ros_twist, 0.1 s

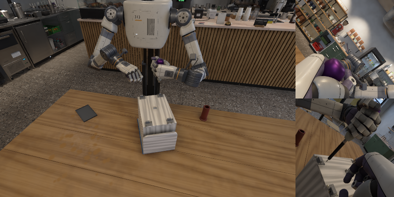R 433 15 270, 12 32 -94, 33 88 34, 4, tips 17 33 106, 18 61 108, 7 43 74, -10 40 66, -21 39 59. L 397 101 397, -72 -69 10, -69 72 -9, 0, tips 36 -65 101, 20 -36 71, 5 -35 70, -9 -32 63, -22 -31 61. Base. Camera 1104 223 712, -77 -16 -62, -21 98 0

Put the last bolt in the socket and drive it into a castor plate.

right_twist: {linear: {x: 0.000, y: 0.000, z: 0.000}, angular: {x: 0.00, y: 0.00, z: 0.00}}
right_gripper: {position: 0.004}
right_thumb: {thumb_x: 0.000, thumb_y: 0.000, thumb_z: 0.000}
right_index: {index_x: 0.000, index_y: 0.000, index_z: 0.000}
right_middle: {middle_x: 0.000, middle_y: 0.000, middle_z: 0.000}
right_ring: {ring_x: 0.000, ring_y: 0.000, ring_z: 0.000}
right_little: {little_x: 0.000, little_y: 0.000, little_z: 0.000}
left_twist: {linear: {x: -0.004, y: 0.009, z: -0.007}, angular: {x: 0.00, y: 0.00, z: 0.00}}
left_gripper: {position: 0.000}
left_thumb: {thumb_x: 0.000, thumb_y: 0.000, thumb_z: 0.000}
left_index: {index_x: 0.000, index_y: 0.000, index_z: 0.000}
left_middle: {middle_x: 0.000, middle_y: 0.000, middle_z: 0.000}
left_ring: {ring_x: 0.000, ring_y: 0.000, ring_z: 0.000}
left_little: {little_x: 0.000, little_y: 0.000, little_z: 0.000}
cmd_vel: {linear: {x: 0.000, y: 0.000}, angular: {z: 0.00}}
